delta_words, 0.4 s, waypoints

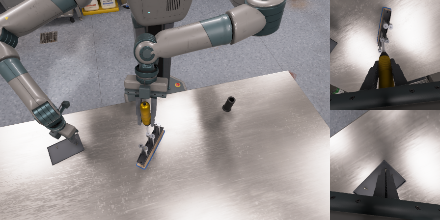R -409 906 351, 1 100 0, 91 0 -41, 2. L -48 633 318, -3 91 -41, 100 -1 -9, 33. Camera 922, 2 87 50, 100 -3 0

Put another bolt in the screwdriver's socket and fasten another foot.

R right 0 tipaway 0 close 1 L left 1 down 8 close 33
